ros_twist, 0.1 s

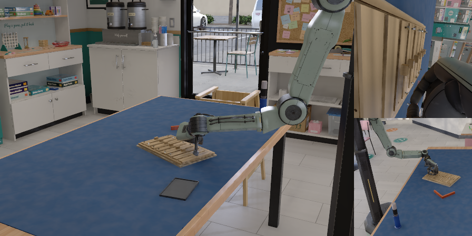R 476 -329 47, -54 -64 -55, 76 -65 0, 0, tips 22 46 129, 25 66 131, 8 53 84, -13 49 75. Base. Camera 757 1294 637, -12 -95 -28, -99 12 -1

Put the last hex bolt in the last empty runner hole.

twist: {linear: {x: -0.009, y: -0.007, z: -0.038}, angular: {x: -0.01, y: 0.03, z: 0.07}}
gripper: {position: 0.000}
thumb: {thumb_x: 0.000, thumb_y: 0.000, thumb_z: 0.000}
index: {index_x: 0.000, index_y: 0.000, index_z: 0.000}
middle: {middle_x: 0.000, middle_y: 0.000, middle_z: 0.000}
ring: {ring_x: 0.000, ring_y: 0.000, ring_z: 0.000}
cmd_vel: {linear: {x: 0.000, y: 0.000}, angular: {z: 0.00}}
